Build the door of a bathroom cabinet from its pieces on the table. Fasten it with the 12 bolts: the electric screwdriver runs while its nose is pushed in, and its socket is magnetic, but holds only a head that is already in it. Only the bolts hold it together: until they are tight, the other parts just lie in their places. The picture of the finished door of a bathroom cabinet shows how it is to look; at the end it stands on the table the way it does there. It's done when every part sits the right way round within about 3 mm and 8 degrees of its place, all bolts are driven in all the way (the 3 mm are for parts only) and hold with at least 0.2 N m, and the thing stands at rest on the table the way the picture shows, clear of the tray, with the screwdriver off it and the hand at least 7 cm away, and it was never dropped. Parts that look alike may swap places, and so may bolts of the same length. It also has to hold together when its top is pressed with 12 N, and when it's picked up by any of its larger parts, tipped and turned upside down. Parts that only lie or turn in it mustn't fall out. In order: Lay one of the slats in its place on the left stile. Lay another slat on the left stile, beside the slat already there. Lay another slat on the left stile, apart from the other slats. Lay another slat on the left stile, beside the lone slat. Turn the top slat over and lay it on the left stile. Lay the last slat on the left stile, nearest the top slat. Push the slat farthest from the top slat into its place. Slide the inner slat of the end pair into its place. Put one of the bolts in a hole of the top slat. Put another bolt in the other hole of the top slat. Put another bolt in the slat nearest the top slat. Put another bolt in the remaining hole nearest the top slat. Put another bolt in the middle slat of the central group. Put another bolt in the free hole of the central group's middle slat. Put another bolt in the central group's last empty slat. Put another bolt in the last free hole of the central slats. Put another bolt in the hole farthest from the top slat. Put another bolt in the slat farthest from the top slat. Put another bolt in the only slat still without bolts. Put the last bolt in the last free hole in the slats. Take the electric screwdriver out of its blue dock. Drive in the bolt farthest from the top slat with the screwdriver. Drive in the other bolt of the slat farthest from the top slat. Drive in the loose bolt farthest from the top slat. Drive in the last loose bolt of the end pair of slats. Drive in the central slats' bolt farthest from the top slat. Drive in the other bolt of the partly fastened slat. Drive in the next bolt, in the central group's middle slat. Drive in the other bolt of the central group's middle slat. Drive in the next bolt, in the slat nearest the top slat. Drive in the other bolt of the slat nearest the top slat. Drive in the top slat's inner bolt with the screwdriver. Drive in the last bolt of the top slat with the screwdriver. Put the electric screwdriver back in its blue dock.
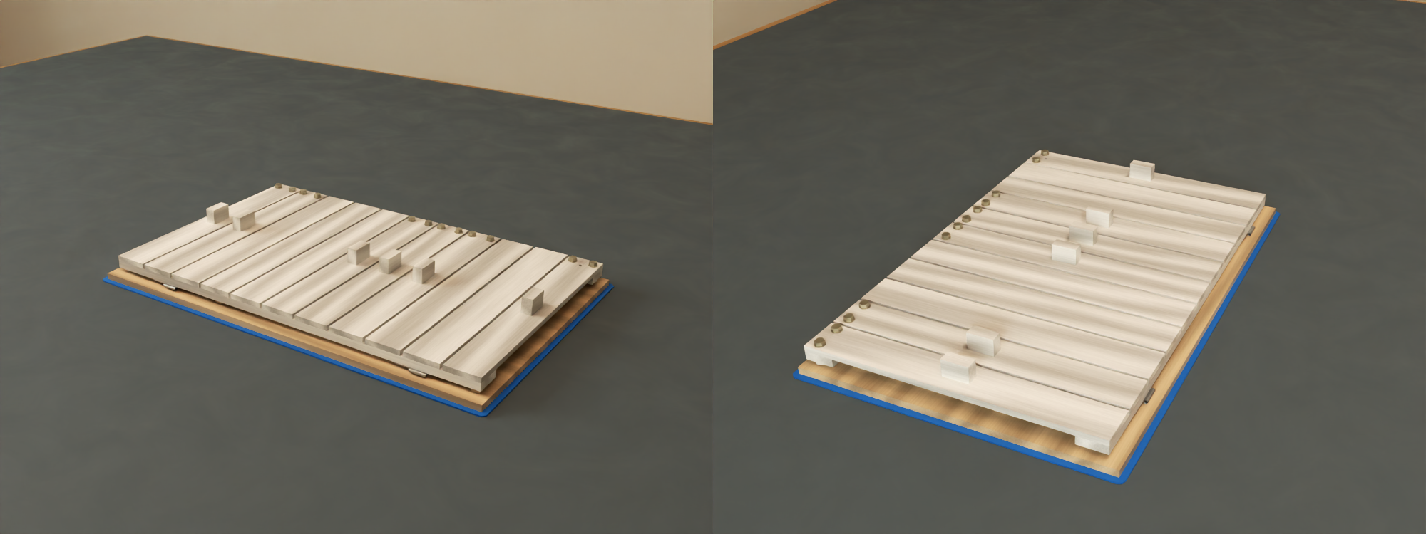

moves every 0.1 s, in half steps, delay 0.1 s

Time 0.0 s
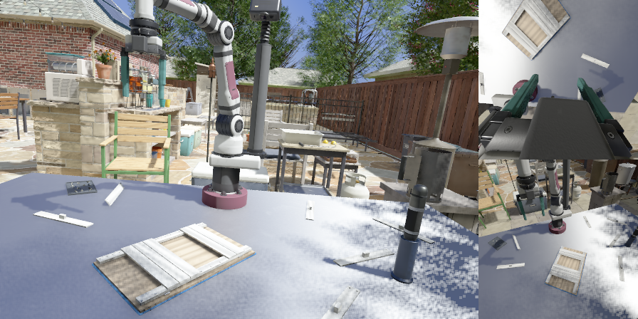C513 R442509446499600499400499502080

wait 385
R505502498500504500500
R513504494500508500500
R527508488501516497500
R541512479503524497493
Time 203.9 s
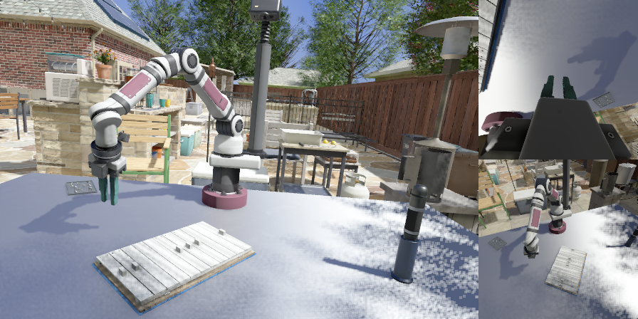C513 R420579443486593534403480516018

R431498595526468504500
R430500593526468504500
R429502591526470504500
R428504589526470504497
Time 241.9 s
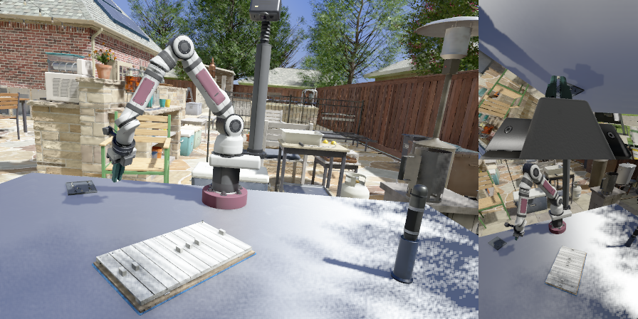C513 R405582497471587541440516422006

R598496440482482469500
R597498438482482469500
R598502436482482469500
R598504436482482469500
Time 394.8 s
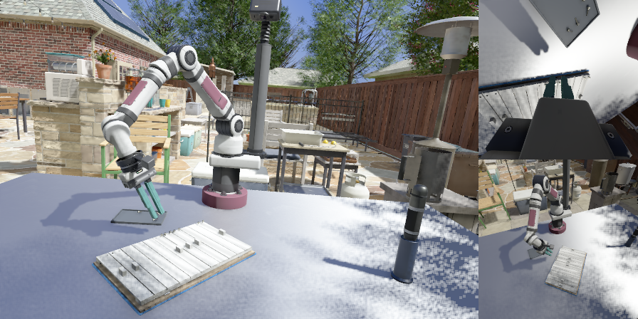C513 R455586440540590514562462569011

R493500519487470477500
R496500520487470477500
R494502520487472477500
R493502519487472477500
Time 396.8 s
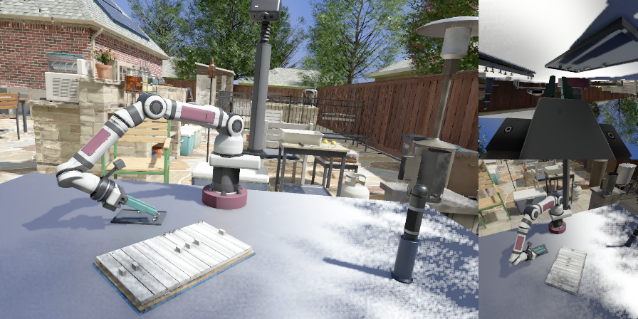C513 R447593460573552544450498587011

hold
hold
hold
hold
hold
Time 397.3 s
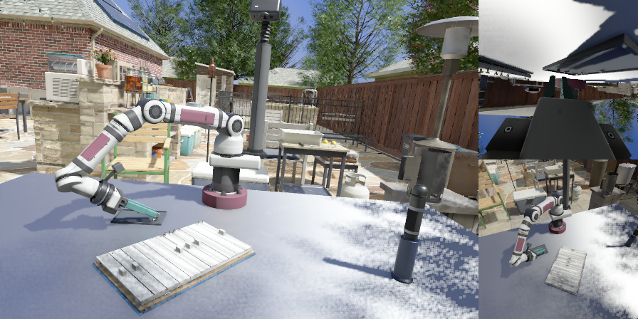C513 R447595461573551545448500585011

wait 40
R500502500
R502506499498498501500
R502512499
R500514500501498502500
R500514500
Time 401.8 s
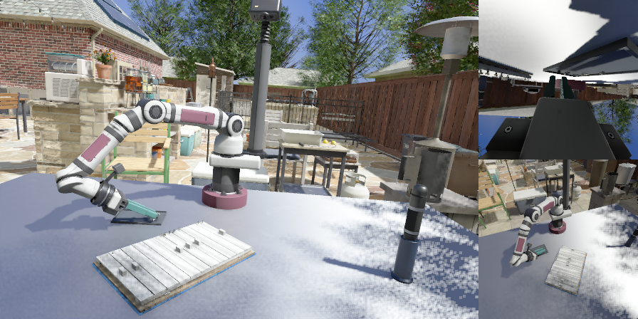C513 R447596461573551545447500585011

R500512500
R500510500
R500506500
hold
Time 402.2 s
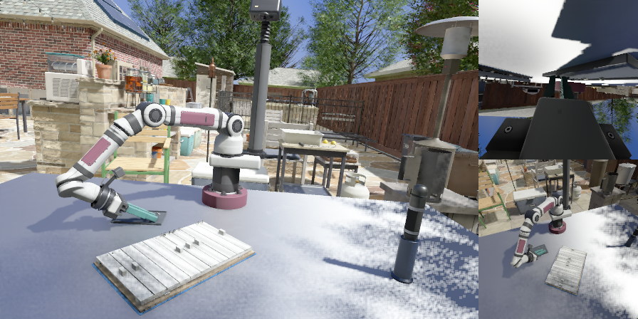C513 R447599461572551546447499585011

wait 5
R500502500500498500489
hold
hold
hold
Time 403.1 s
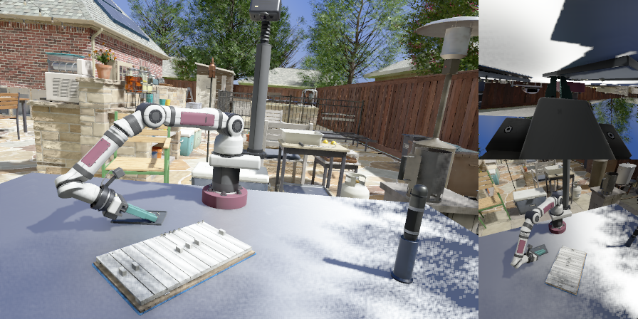C513 R447599461572551547446500584006

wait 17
R500500500
R500496500
R500488500499502503500
R502482499502504504500
R503480492503508507500
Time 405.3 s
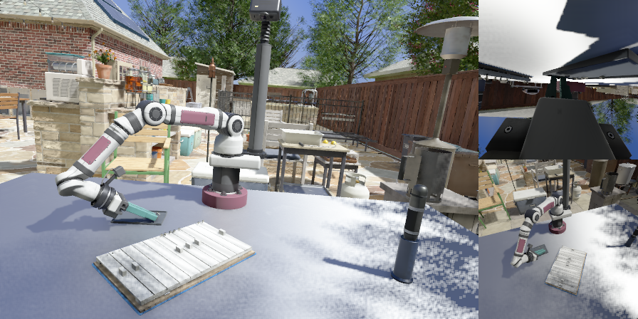C513 R447597461572552546447499585006

R505480487507514510500
R507480481508522518500
R508482479510526522500
R509484476512528526500
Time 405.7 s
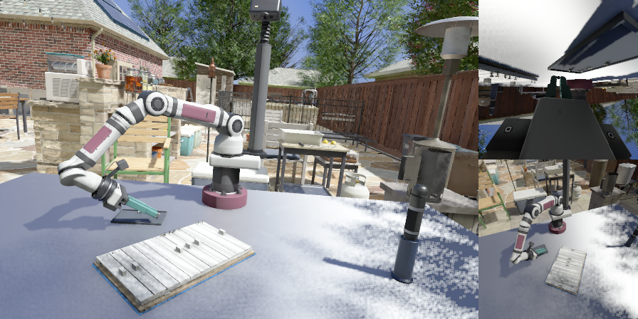C513 R448593458571557540457490590006

R508486474513528525500
R508488474513530525500
R506488475512530526500
R506488475512530526500
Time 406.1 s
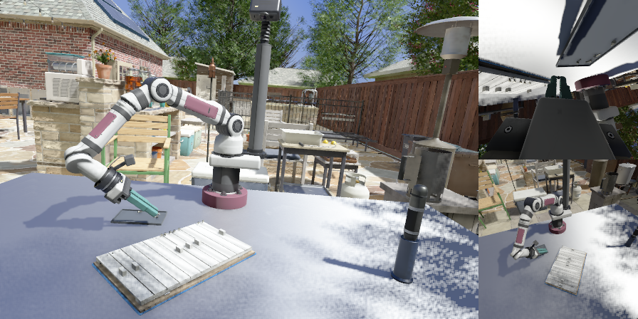C513 R450591453567567532479476595006

R506490475512528526500
R506490475512528526500
R507490477512530526500
R505492478512530526500
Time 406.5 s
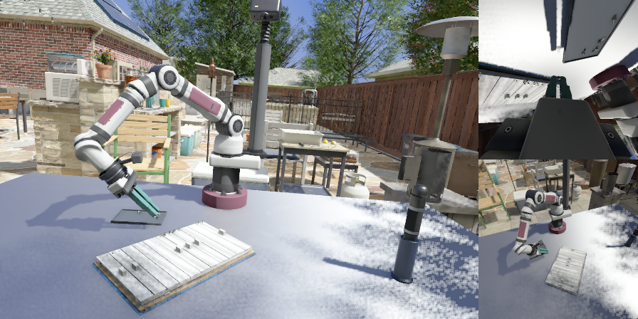C513 R451588448560577524504467594006

R505494478513528525500
R505494476513528525500
R505496476512530526500
R505496478512530526500
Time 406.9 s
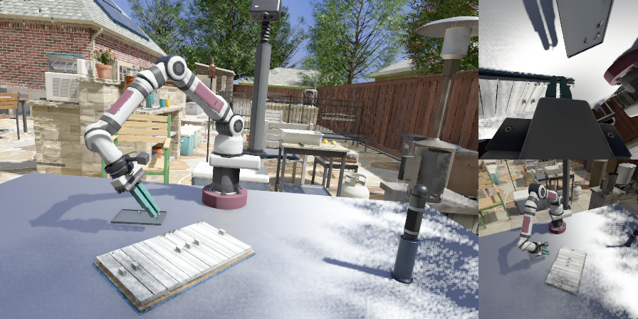C513 R453587443550584520530461587006

R505496478512528526500
R505498478512528526500
R506500480512528526500
R505500478512530526500
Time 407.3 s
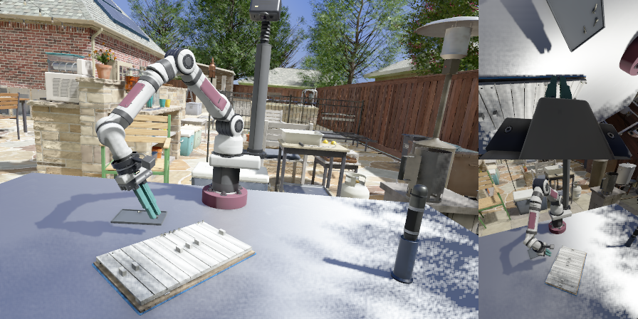C513 R454587439537591519554462576006

R506500480512530526500
R506500480512528526500
R506500480512528526500
R504502480512528526500
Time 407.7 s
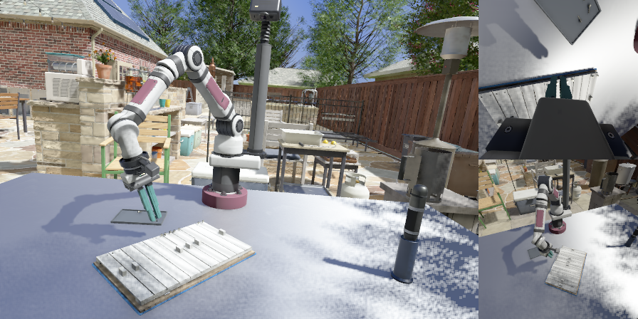C513 R455587435524595520574468559006

R504504480512530526500
R504504480512530526500
R504506480512528526500
R504506480512528526500
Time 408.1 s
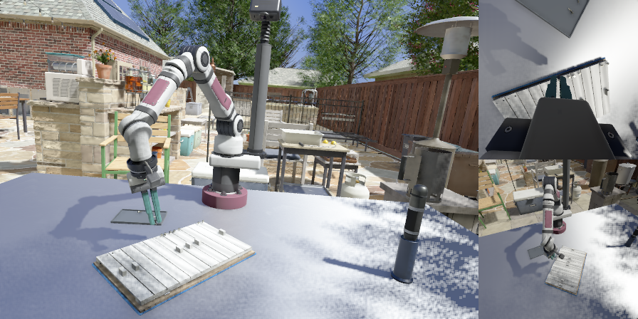C513 R456587431511596525589479540006

R506506480512528526500
R505510482511528524500
R504514485508524523500
R503516488506518517500
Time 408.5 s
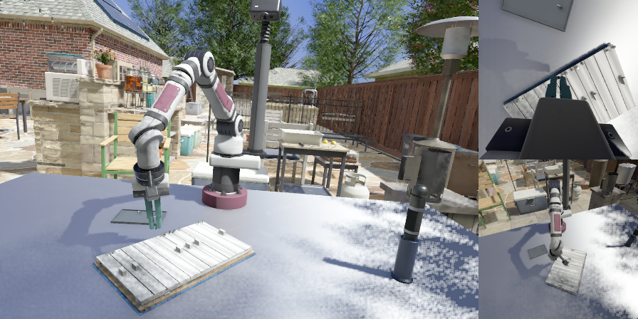C513 R457589427500595532598493520006

R503518492505512511500
R502516495502508505500
R501512497
R500508500
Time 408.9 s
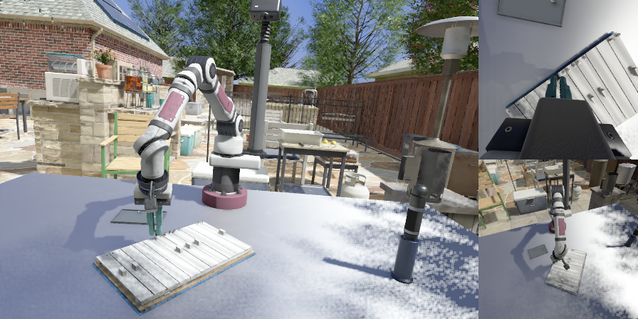C513 R458592425496594534599500512006

hold
hold
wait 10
R500502500
R499504498
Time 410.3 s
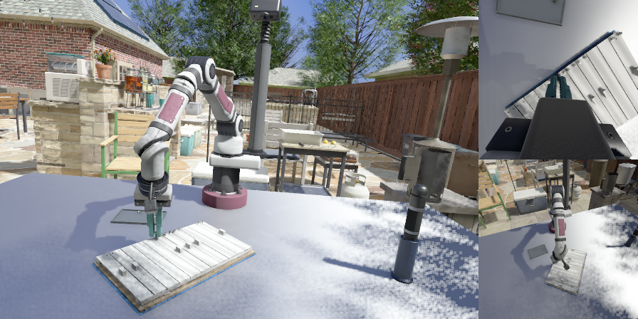C513 R458593425496594534599500512006

R501508497
R502508499
R500506500
hold
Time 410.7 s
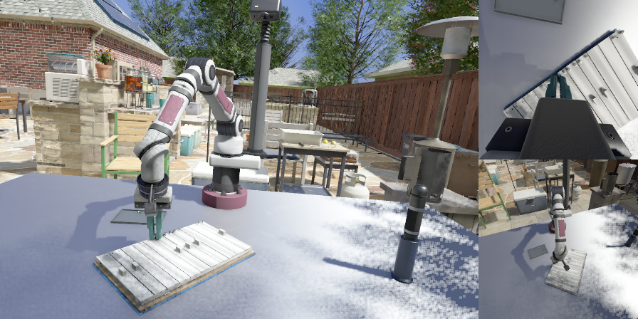C513 R458594425496594534599500512006

hold
hold
hold
hold
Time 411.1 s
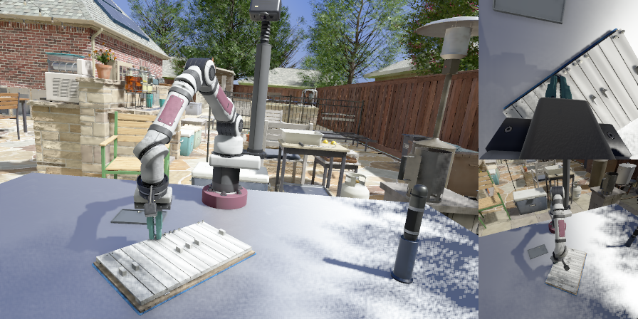C513 R458595425496594534599500512006

R500502500
R500504500500500500514
R500504500502500499505
hold
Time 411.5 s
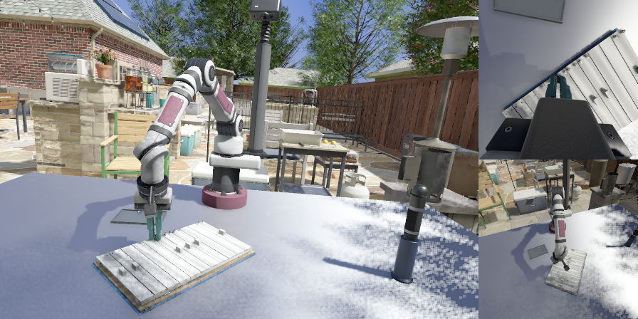C513 R458595425496594535599500512019

hold
hold
hold
hold
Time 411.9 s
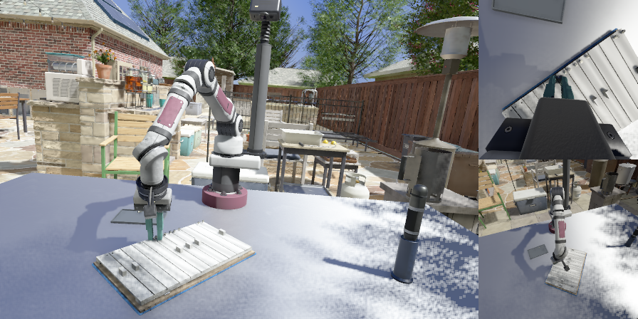C513 R458595425496594535599499512011

hold
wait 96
R500498500
R500494500
R500488500
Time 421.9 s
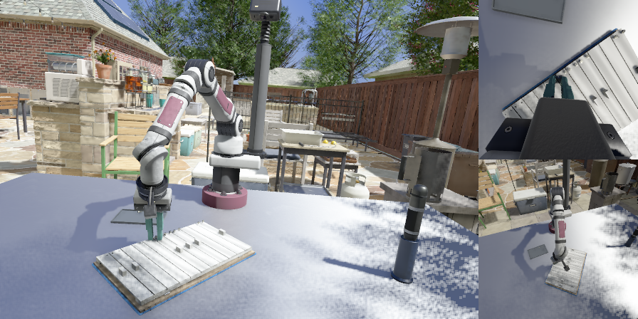C513 R458595425496594535599499512011

R499482503499498498500
R496478506498492495500
R493478510498486490500
R493480514497480484500
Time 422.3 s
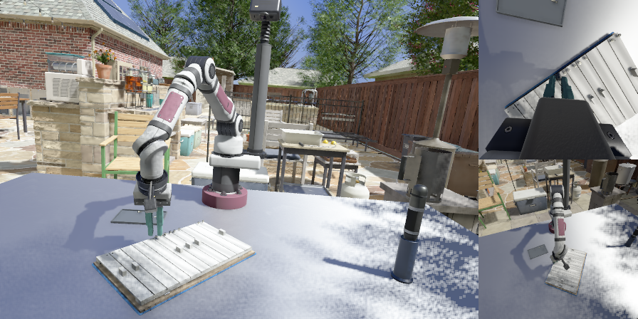C513 R457592426497594534599498514011

R491482519495476478500
R488486523494474476500
R489488525495472474500
R489490525495470474500
